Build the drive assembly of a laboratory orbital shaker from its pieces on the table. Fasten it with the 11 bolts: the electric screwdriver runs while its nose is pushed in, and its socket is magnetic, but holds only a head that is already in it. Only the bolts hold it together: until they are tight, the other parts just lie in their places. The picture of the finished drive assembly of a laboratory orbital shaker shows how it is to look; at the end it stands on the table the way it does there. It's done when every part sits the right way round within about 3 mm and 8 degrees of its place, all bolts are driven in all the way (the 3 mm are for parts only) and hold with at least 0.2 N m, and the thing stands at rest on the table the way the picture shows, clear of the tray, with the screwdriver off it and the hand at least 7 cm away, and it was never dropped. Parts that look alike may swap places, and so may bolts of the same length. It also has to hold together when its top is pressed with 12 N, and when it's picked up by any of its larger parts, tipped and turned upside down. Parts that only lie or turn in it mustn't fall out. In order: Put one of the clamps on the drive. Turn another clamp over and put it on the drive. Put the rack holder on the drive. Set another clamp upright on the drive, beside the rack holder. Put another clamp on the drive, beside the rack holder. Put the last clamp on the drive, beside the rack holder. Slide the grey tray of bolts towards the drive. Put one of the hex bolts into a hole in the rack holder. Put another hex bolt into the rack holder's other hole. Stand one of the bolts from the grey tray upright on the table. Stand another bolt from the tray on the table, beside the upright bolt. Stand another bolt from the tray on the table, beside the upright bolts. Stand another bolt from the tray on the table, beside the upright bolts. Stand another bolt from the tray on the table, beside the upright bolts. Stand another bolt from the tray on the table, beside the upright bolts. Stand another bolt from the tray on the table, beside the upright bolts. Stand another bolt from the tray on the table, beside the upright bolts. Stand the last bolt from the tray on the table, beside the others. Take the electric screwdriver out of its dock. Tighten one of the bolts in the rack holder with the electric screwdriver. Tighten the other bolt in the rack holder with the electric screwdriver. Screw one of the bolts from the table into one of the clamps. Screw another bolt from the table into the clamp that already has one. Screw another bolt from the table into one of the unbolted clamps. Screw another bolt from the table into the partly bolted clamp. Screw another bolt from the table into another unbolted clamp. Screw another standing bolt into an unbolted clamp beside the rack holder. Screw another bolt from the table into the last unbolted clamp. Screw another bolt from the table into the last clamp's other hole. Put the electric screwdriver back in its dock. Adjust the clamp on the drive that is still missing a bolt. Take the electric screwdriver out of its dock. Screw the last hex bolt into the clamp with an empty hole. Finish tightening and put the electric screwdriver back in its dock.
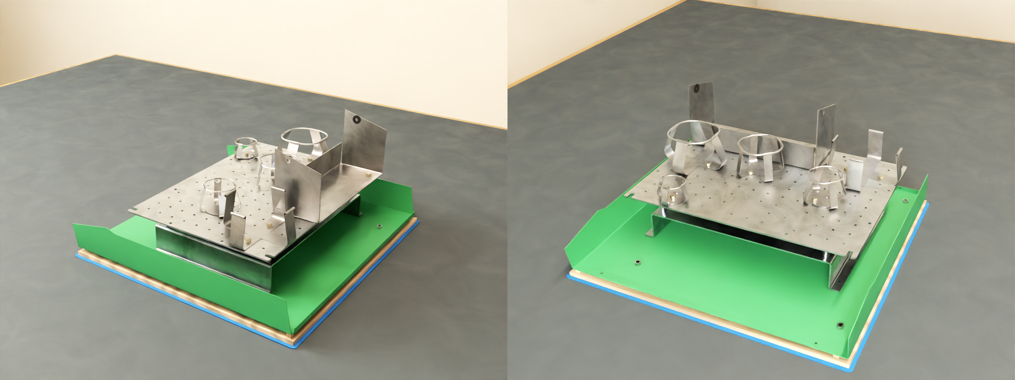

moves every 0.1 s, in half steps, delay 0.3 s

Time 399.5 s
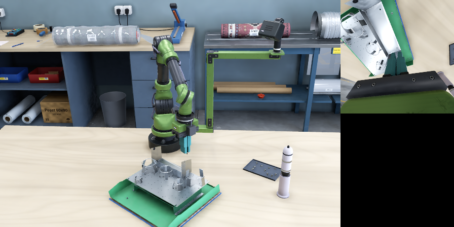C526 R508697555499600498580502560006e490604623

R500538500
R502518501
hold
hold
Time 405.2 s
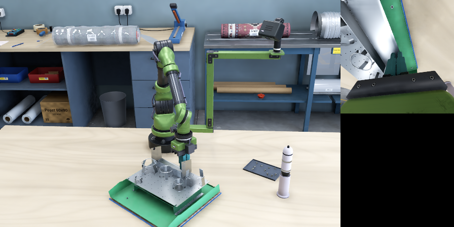C526 R507715554500600495579503562006e490607614

hold
hold
hold
hold
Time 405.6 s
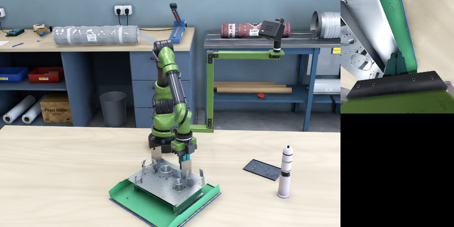C526 R507715554500600494579503562006e490607614

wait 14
R498504499
R498498499
R498496499
R500496500
hold
hold
hold
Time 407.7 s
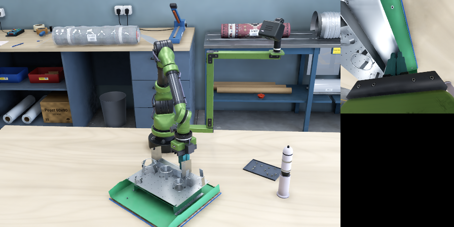C526 R507714554500600495579503562006e490607614

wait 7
R500504500
R500508500
R500510500
R500510500
R500512500
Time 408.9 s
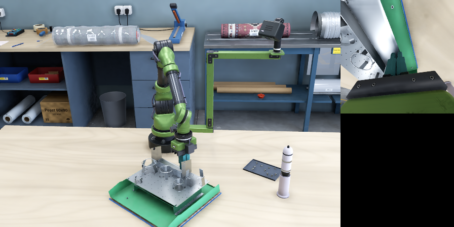C526 R507715554500600495579503562006e490607614

hold
hold
hold
hold
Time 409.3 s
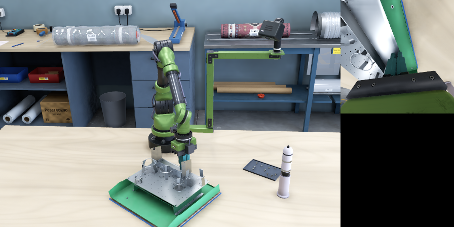C526 R507715554500600494579503562006e490607614

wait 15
R500510500
R500504500
R500498500
R500496500
R500496500
hold
hold
hold
hold
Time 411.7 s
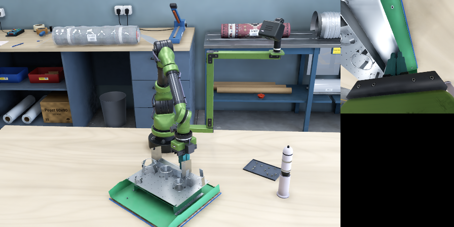C526 R507714554500600495579503562006e490607614

hold
hold
hold
hold
R502500499501500502500
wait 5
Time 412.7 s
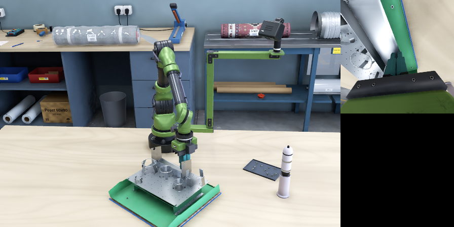C526 R508714554499600495579504562006e491607614

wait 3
R500504500
R500506500
R500508500
R500508500
R500510500
hold
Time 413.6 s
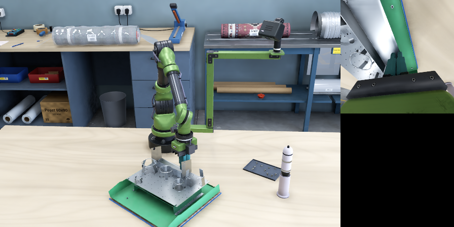C526 R508715554499600495579504562006e491607613

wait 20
R500504500
R500498500
R500496500
hold
hold
hold
hold
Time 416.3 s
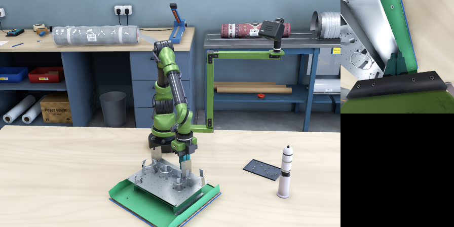C526 R508714554499600495579503562006e490607613

hold
hold
hold
hold
R499498502499500502500
R499498504
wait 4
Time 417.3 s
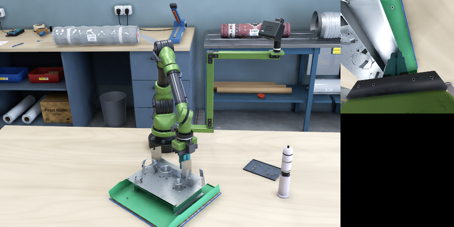C526 R507714554498600495579504562006e491607614

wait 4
R500504500
R500508500
R500510500
R500508500
R500510500
hold
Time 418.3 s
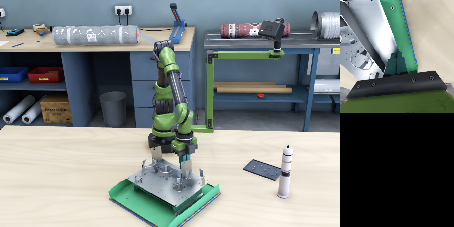C526 R507715554498600495579504562006e491607614

hold
hold
hold
hold
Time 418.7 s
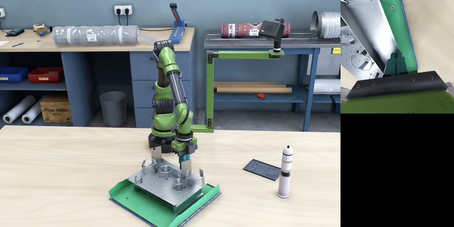C526 R507715554498600495579504561006e491607614

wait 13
R500508500
R500502500
R500496500
hold
hold
hold
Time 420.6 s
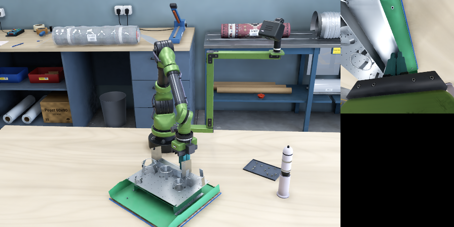C526 R507715554498600495579504562006e491607614

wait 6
R500498500
R502496499
hold
hold
hold
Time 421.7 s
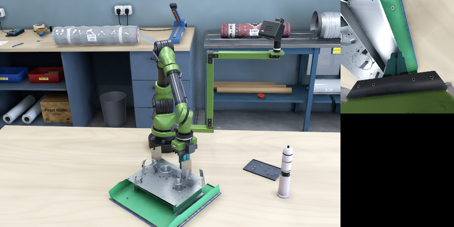C526 R507714554498600495579504562006e491607614

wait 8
R500506500
R500510500
R500512500
R500508500
R500504500
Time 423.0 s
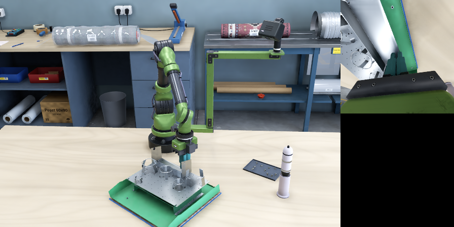C526 R508714554498600495579504562006e491607614

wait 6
R500502500500500500514
R500502500500500500505
hold
hold
hold
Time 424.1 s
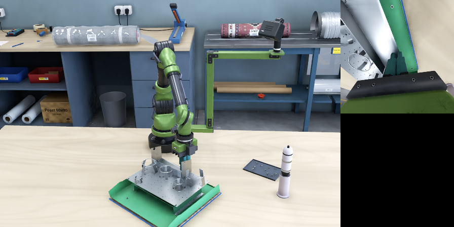C526 R508716554498600495579504561006e491607613

hold
hold
hold
hold
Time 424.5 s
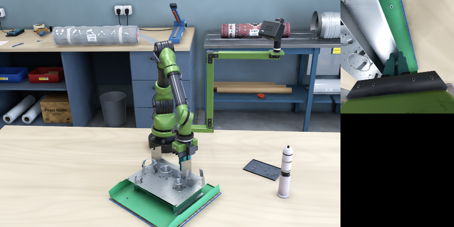C526 R508716554498600495579504562012e491607613

hold
hold
hold
hold
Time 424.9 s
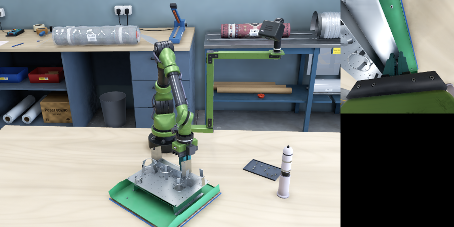C526 R508716554498600495579504562012e491607613

hold
hold
hold
hold
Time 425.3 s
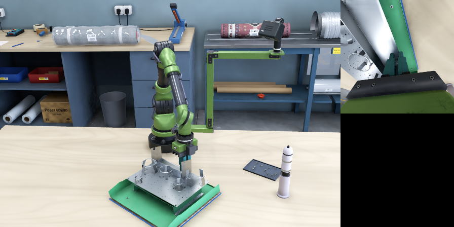C526 R508716554498600495579504562012e491607613

hold
hold
hold
hold
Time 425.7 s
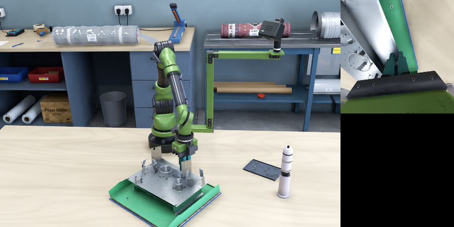C526 R508716554498600495579504562012e491607613

hold
hold
hold
hold
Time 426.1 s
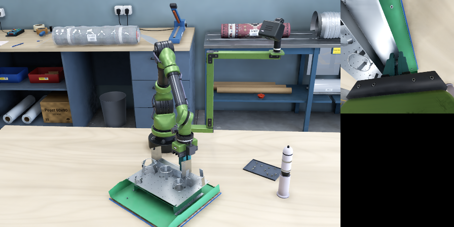C526 R508716554498600495579504562012e491607613

hold
hold
hold
hold
hold
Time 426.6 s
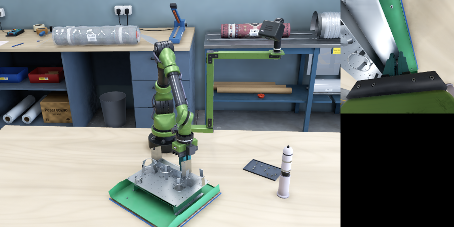C526 R508716554498600495579504562012e491607613

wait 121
R500492500
R499476502
R500452500
R501430498
R504412499501502502500
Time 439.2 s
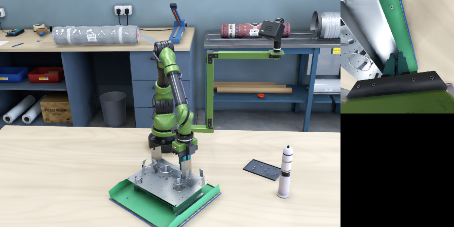C526 R508715554498600495579504562011e491607613

R508402500503504503500
R513400499505506503500
R517402498509510505504
R538414498516518509500
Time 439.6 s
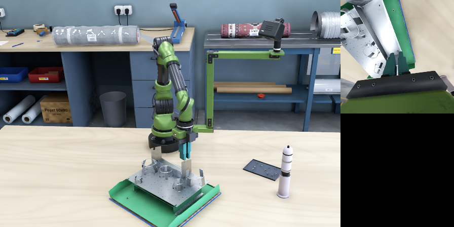C526 R508699554497600496579505561011e490605621

R565432499525528515500
R585460500533534517500
R598486504537540516505
R602508507540542513500
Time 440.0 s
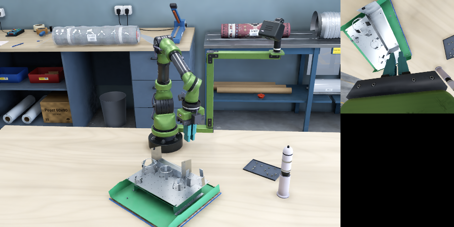C526 R514679554492600505585504553011e490604623

R601524509541542511500
R598540514539538508500
R596550520536534504500
R593556523535534501503
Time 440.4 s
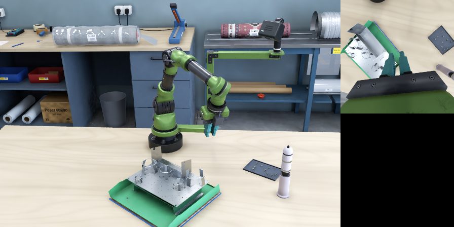C526 R535676555488593535596503527016e500613603

R591558524533534501500
R589560530532532498495
R591560533532532496496
R590560536531532494500
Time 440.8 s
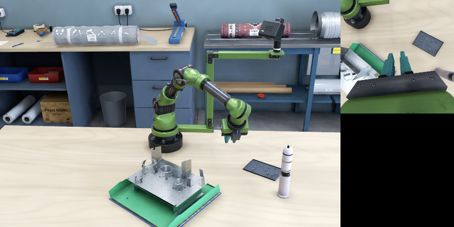C526 R555686559497580560600502502019e511627588

R588560536529532491500
R587558538529532491500
R587558540530532489500
R584560541528530489500
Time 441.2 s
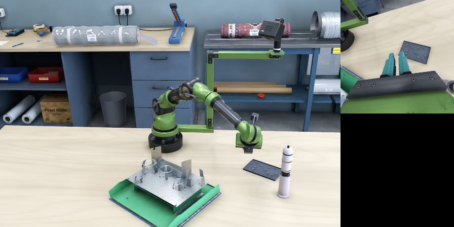C526 R574698566515564575598501480014e518639582

R579562538526530488500
R568568533520526489500
R553578527515520492500
R533572517510512494500
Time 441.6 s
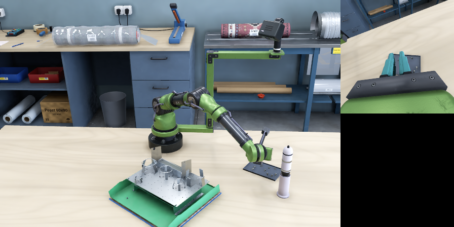C526 R592710574536545582591501460015e524648579

R514556508505506497500
R505532503501504498500
R501514502
hold
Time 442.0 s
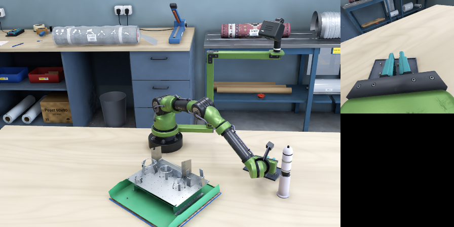C526 R601725579547535581586500449015e528659577

hold
hold
hold
hold
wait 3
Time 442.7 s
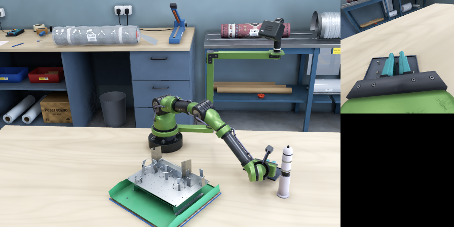C526 R601727579549535580586500448015e528661577

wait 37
R500502500500500500496
R496506501500504500500
R491510504500506500500
R493514502500504500506
R498514499500502500500
hold
R500502500
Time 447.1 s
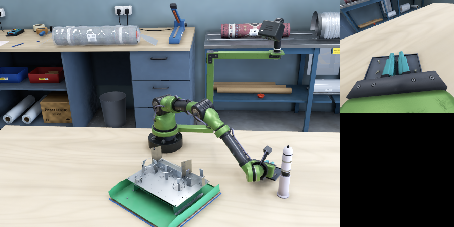C526 R600729580551534579584500446011e528660576

hold
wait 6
Re493500496
hold
hold
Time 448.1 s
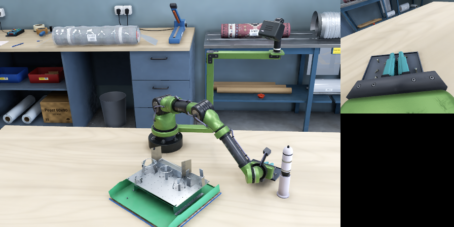C526 R600730580551534579584500445011e527661576

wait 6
R500500500500500500489
hold
hold
hold
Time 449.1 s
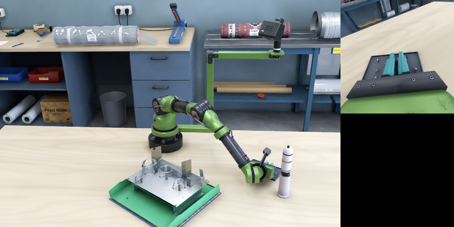C526 R600730580551534579584500445011e527661575

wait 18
R500494500
R500480500
R495464497498502501500
R483450487495508503500
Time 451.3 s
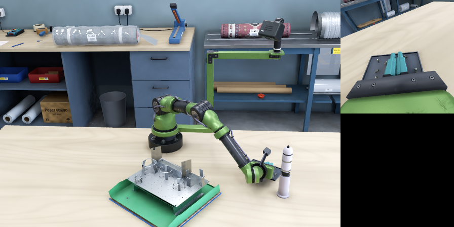C526 R600730580551534579584500445006e527661575

R465446476492518506500
R443448464487528511500
R427454456484536514500
R415464452483542518500
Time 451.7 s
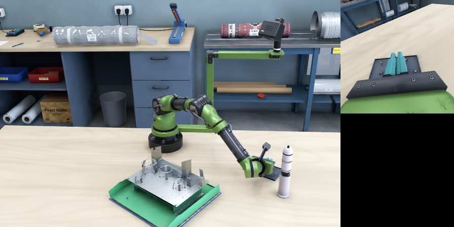C526 R599723579553536577582499443006e524654577

R409472453484544521500
R407476454486544523500
R406476456485544525500
R407474461487546525500
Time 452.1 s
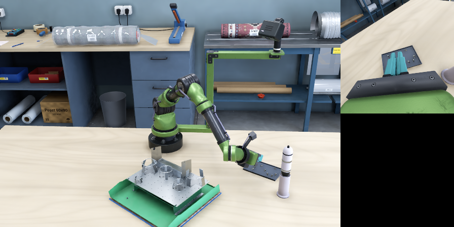C526 R584714570566550556565499424006e512632584

R407472462491548527500
R404472466492548529500
R401472467496550532500
R399470469498552532500
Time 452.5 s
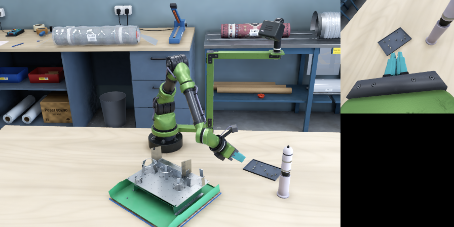C526 R564708561570567526535499407006e503616598

R395470474501552533500
R393474488503554534500
R392478502508556533500
R392482517512556534500
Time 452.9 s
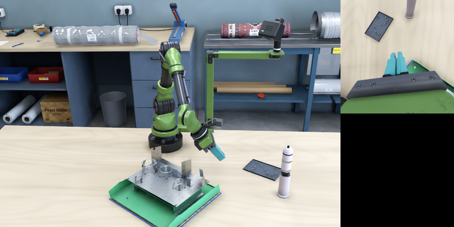C526 R542702554558581498498499400006e496607615

R393488529516556533500
R395496542518556532500
R400502550519554528500
R406504556522552525500
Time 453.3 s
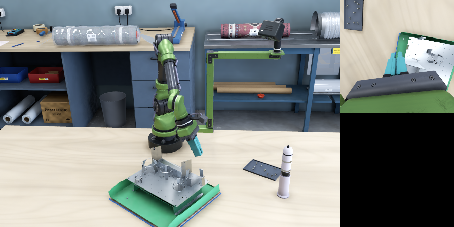C526 R519697554533593484459499409006e490603629

R417512554523546523500
R433526548520538518500
R450544538515530512500
R466562526512522509500
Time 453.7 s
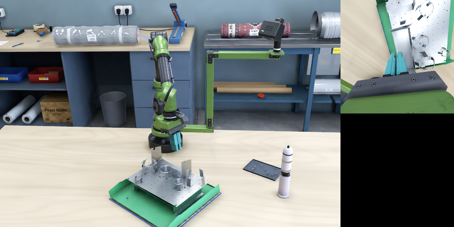C526 R498696564508599489427498432006e485603638

R480568513509512506500
R493556504503506503500
R499536502500502500500
R502516499
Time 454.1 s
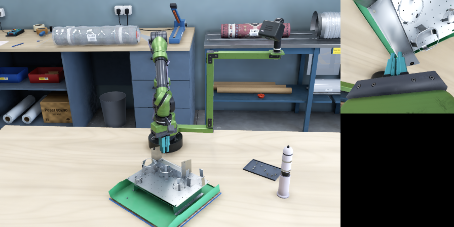C526 R487705572497600500413497451006e486603635

R500504500
hold
hold
hold
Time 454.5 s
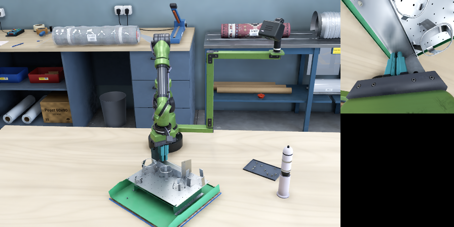C526 R486714573496600501412497453006e488603629

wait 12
R501500498
R501502496
R502502494499500502500
hold
hold
